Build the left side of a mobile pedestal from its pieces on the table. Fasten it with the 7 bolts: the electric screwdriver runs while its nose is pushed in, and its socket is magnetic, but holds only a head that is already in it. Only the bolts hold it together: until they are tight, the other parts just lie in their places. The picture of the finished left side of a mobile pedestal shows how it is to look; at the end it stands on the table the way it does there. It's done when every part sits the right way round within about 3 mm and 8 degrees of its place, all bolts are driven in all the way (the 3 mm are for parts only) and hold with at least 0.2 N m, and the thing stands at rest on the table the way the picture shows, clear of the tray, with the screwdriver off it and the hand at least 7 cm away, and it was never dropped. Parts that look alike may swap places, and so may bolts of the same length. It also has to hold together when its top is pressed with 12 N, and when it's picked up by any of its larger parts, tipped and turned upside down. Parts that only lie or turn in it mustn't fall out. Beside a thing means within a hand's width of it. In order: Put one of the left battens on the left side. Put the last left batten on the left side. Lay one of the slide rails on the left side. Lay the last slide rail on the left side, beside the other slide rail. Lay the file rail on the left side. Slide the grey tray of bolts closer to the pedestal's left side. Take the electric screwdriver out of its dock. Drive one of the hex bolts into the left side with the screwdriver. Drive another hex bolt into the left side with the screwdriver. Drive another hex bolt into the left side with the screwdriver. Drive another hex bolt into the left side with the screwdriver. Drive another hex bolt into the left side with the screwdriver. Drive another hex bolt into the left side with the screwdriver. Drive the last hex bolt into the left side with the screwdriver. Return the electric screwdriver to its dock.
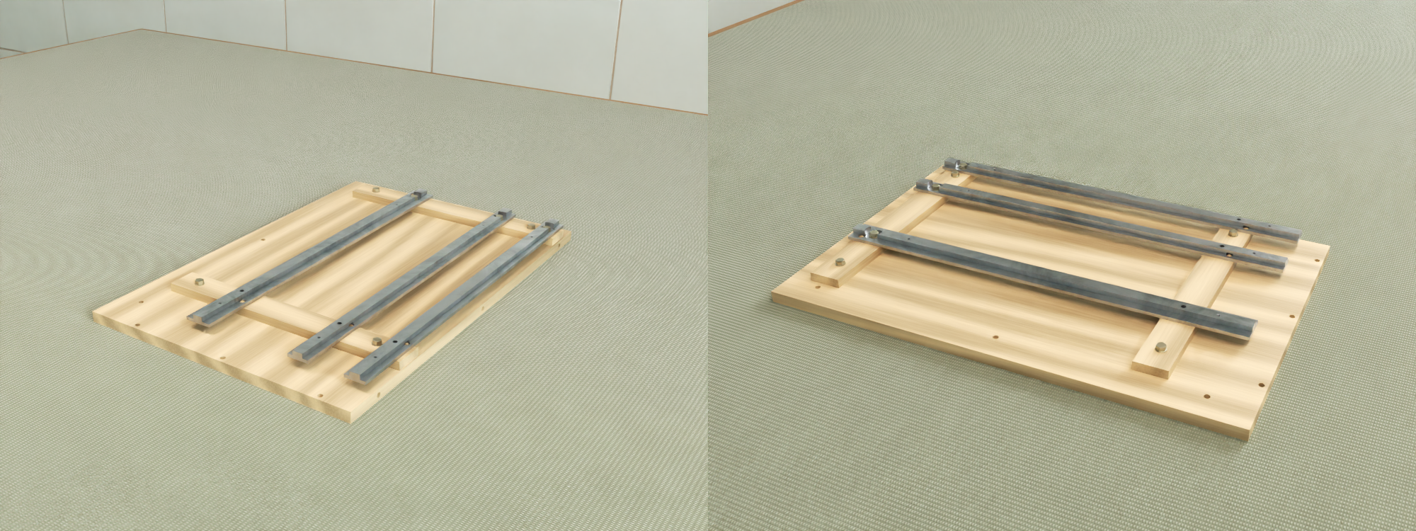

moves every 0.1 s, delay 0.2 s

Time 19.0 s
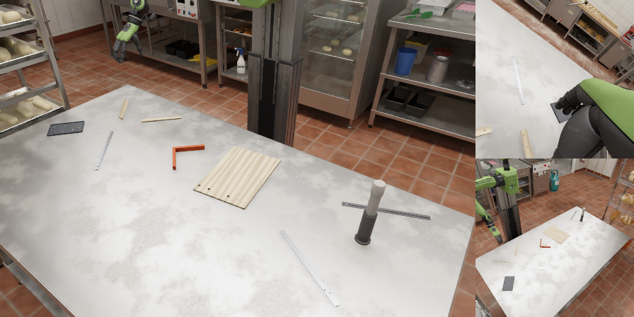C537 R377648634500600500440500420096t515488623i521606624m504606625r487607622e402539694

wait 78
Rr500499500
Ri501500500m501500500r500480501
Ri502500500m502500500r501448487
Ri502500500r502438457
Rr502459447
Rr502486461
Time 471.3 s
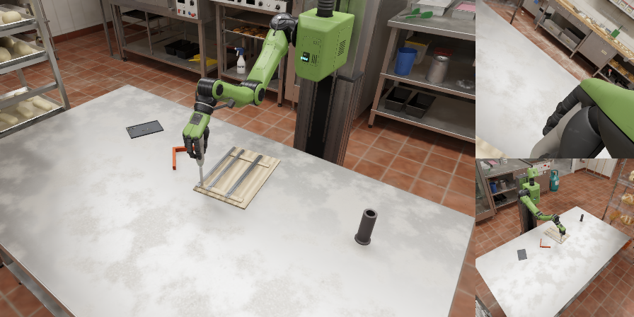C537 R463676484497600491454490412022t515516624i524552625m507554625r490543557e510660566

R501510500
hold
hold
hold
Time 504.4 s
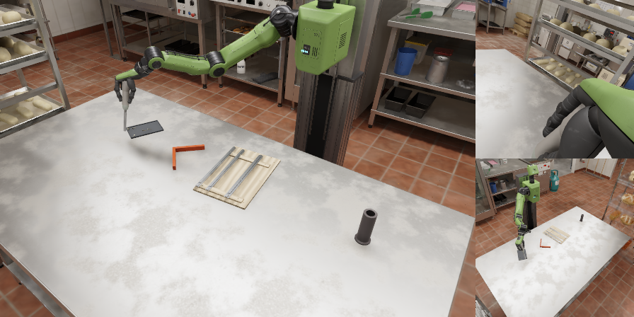C537 R378673579474594477407482531021t516516624i523551625m507554626r489543557e474655624

R510509512486510506500
R512510513485509506500
R513511515484509505500
R515512516484508505500
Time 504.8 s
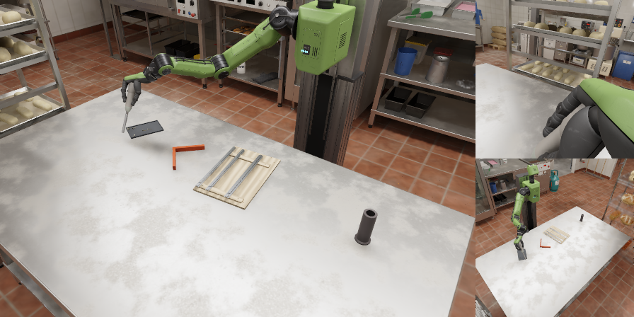C537 R381677584461584463414482549021t516516624i523551625m507554626r489543557e478661637

R516512517484507504500i499495498
R517513517484506503500
R517512518484505502500
R518513519484505501500
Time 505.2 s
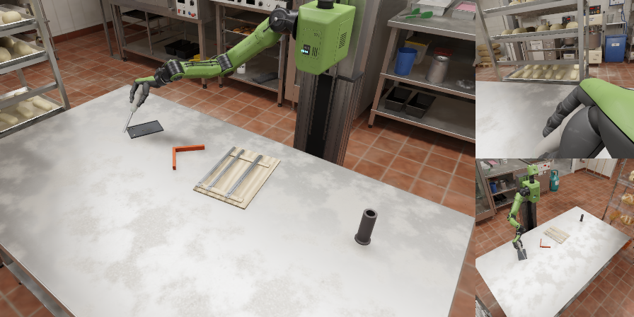C537 R386681591451571450422489561021t516516624i524551625m507554626r489543557e484663652

R519513519484505500500i499496498
R520513518485504498500
R519511516486503498500
R516511514488503497500
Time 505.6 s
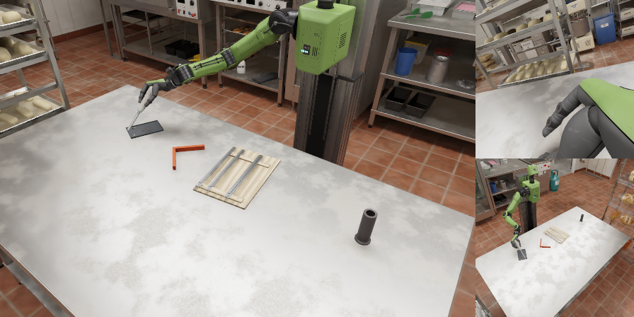C537 R393686599446557439427503568021t516516624i524551625m507554626r489543557e488659668

R514511512490503497500
R510512509493502497500
R507511506496501497500
R505510504498501498500
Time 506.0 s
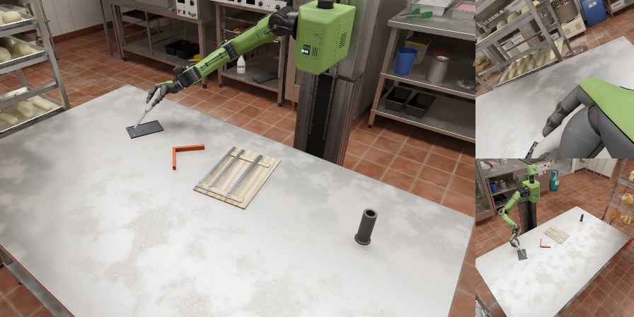C537 R399690604445549432430516569021t516516624i524551625m507554626r489543557e489654676

R504510503498501498500
R503507502
hold
hold
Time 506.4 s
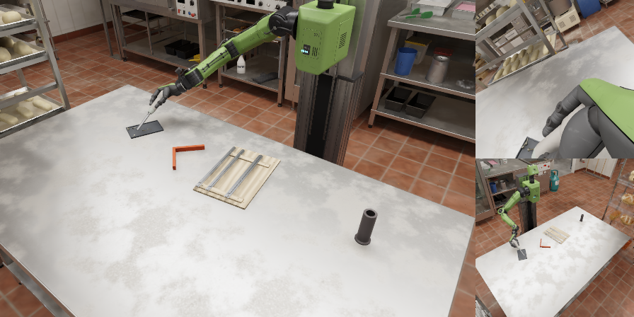C537 R401694606445548431431521570021t516516624i524551625m507554626r489543557e491655677

hold
hold
hold
hold
hold
hold
hold
hold
hold
Rm499489494
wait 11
Rt499521496
hold
hold
hold
hold
hold
R499500499500499500500
R497500498501497501500
R495501497502496502500
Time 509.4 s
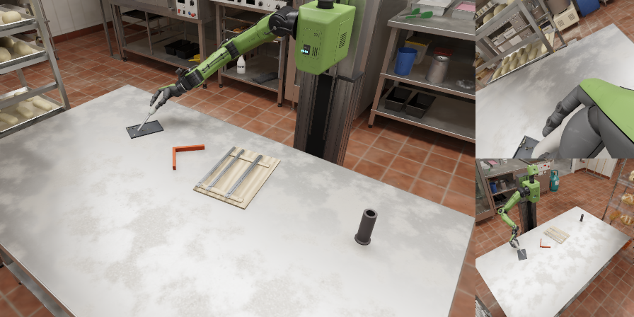C537 R401695606445548431431521569021t516516624i524551625m507554626r489543557e491655677

R495501496503495502500
R495501496502496502500
R495501497502496502500i499497499
R496502496
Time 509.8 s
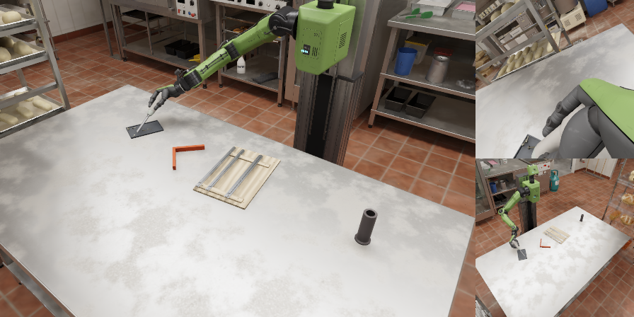C537 R399695605449549429427518566021t516516624i524551625m507554626r489543557e490656675

R497503495t500522496
R498502495500499500500i498496499
hold
hold
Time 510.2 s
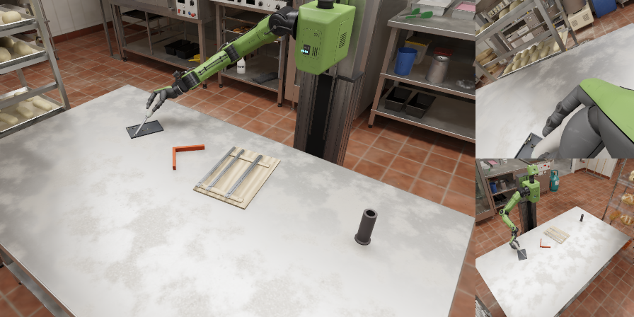C537 R397697603450549428425516564021t516516624i524551625m507554626r490543557e491659673

Ri499495498
hold
hold
Rt499521495i499496498
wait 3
R502500499
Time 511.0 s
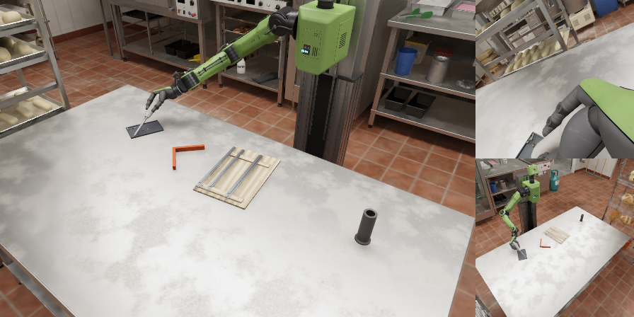C537 R397697602450549428424516563021t516516624i524551625m507554626r490543557e491659673

hold
hold
hold
hold
R502500500
hold
hold
hold
hold
Rt498521496
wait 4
R501500499
R500500498501500500500
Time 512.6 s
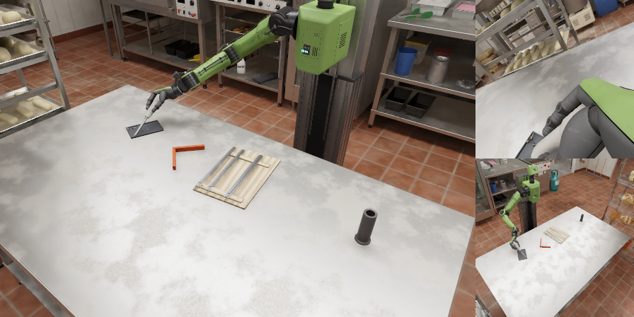C537 R397697602450549428424516563021t516516624i524551625m507554626r490543557e491659673

R500500498
R500500498
R500500498
R500500497501500500500
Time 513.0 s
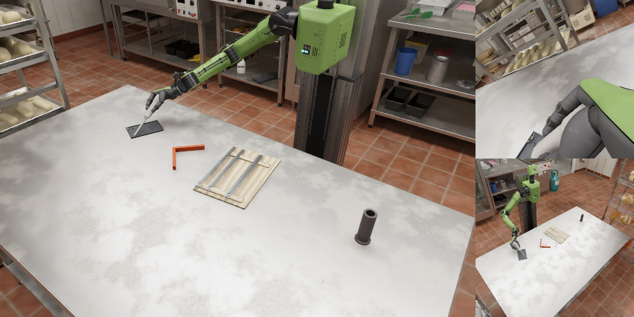C537 R397697602450549428424515563021t516516624i524551625m507554626r490543557e491660672

R500499497i499497499
R500499497
R499500497
R499500497501500500500
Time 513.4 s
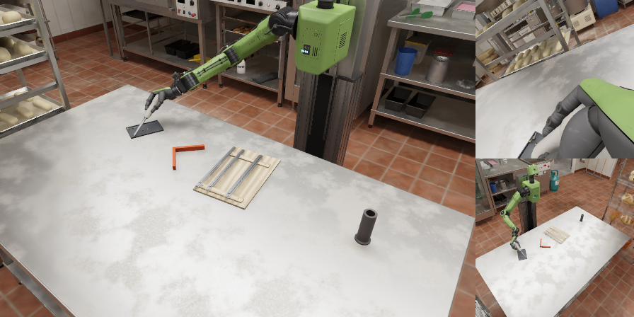C537 R396696601450549429424515563021t516516624i524551625m507554626r490543557e491661670

hold
hold
hold
hold
hold
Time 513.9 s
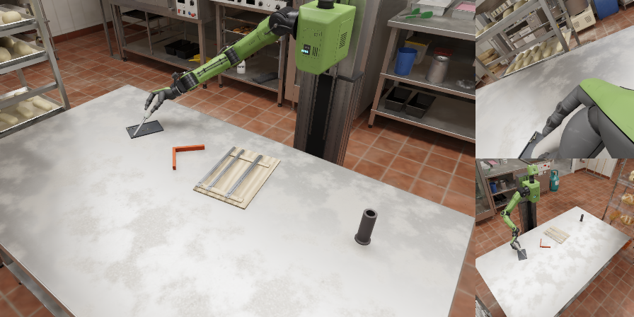C537 R396696600450550429424514564021t516516624i524551625m507554626r490543557e491661670

hold
Rm498488494
hold
Rm499489494
Ri499496499
R500500498500501499500
R501499498
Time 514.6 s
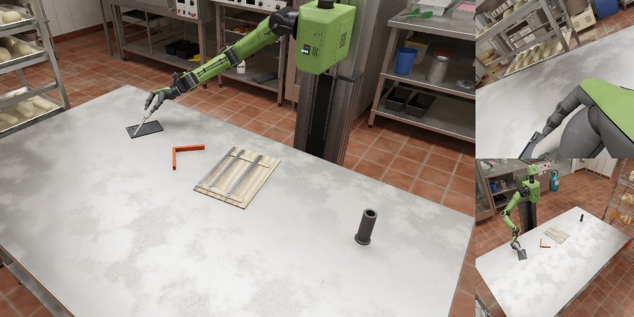C537 R396696600450550429424514564021t516516624i524551625m506554626r490543557e491661670

R500497498500500500500
R499495498
R499494498501499501500
R500495498
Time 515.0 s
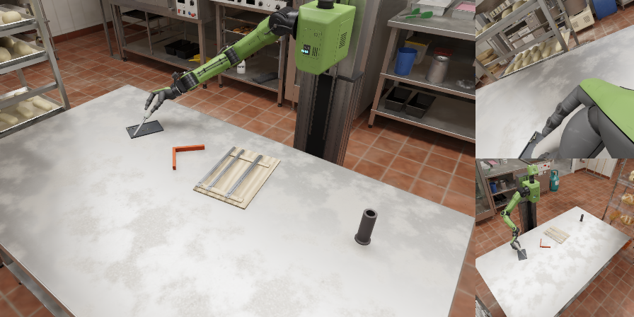C537 R396696600450550429424514564021t516516624i524551625m507554626r490543557e490661670

Rt499521496
Rm498488493
R501498500499500500500
R502498501
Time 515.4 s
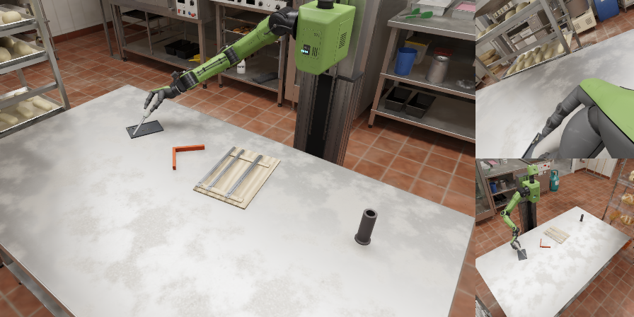C537 R396695600450550430424513564021t516516624i524551625m507554626r490543557e490660670

R503499503m500489494
R504499505m501490495
R505499505
R505500505i498496498m500489494
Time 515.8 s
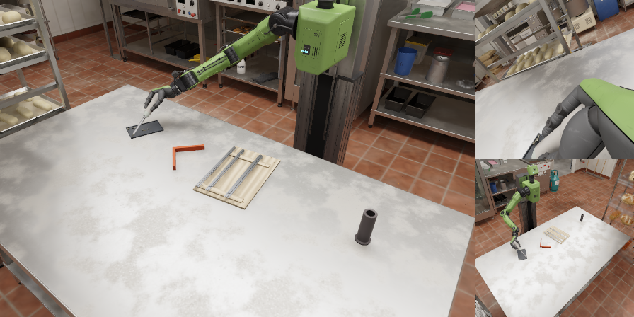C537 R396694601449549429424513564021t516516624i524551625m505554625r490543557e490659672

R504501505500500499500
R503500506
R502499507m498488493
R501499508
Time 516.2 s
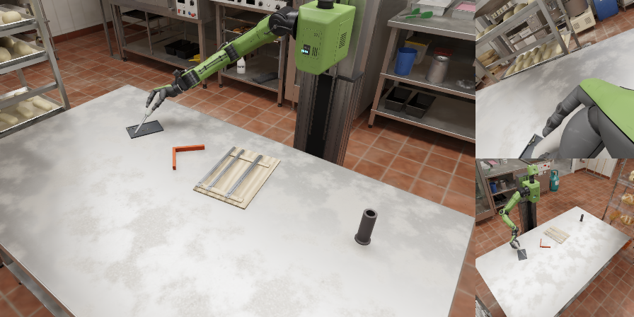C537 R398694603450550429424514564021t516516624i524551625m508554626r490543557e490656674

R501499507
R501500504
Rt500522496
hold
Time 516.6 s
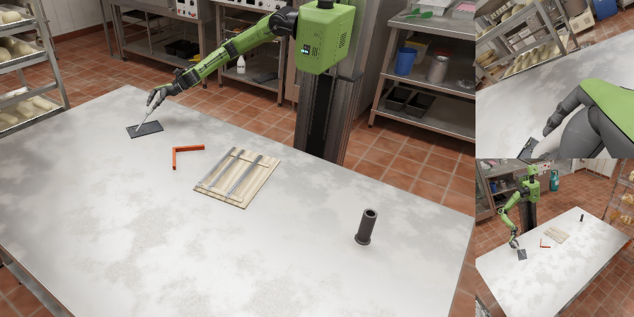C537 R398694606450550429424514564021t516516624i524551625m508554625r490543557e490653677

hold
hold
hold
hold
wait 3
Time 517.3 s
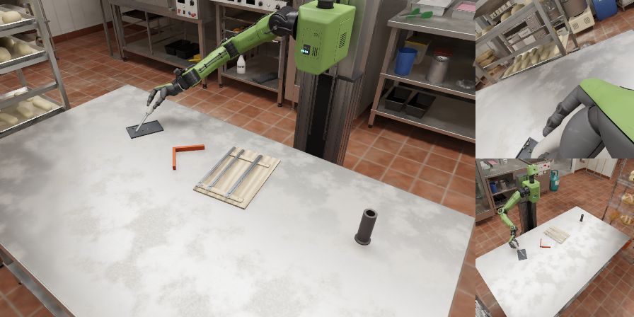C537 R398694606450550429424514564021t516516624i524551625m508554625r490543557e490654677

Rm497487493
hold
hold
hold
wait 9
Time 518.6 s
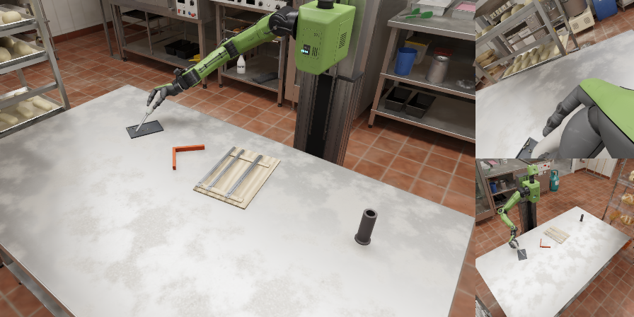C537 R398694606450550429424514564021t516516624i524551625m508554625r490543557e490654677

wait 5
Rt500522496
R501497501
R501491501e500492500
R501483500e501484499
R501476499e501478499
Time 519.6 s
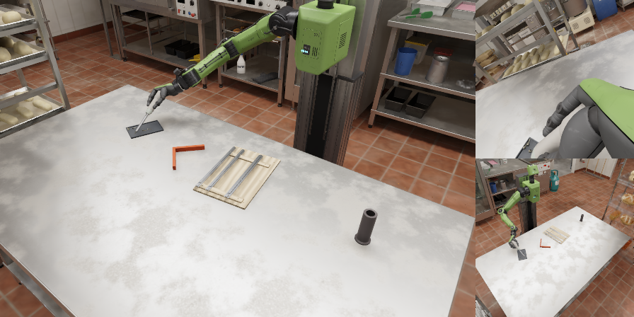C537 R398693606450550429424514564021t516516624i524551625m508554625r490543557e489652677

R501473500e500475500
R500473500i499495498e500474500
R500478500e500478500
R501485500
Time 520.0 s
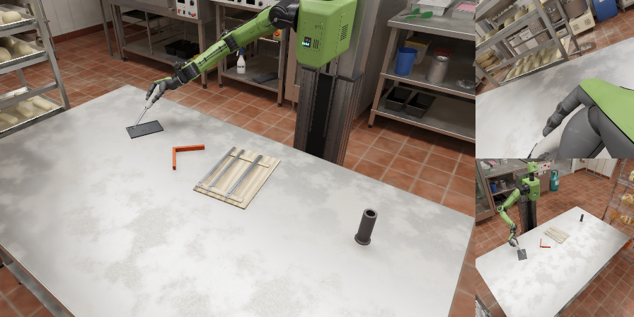C537 R398684606450550429424514564021t516516624i524551625m508554625r490543557e489642677

Ri499496498
hold
hold
hold
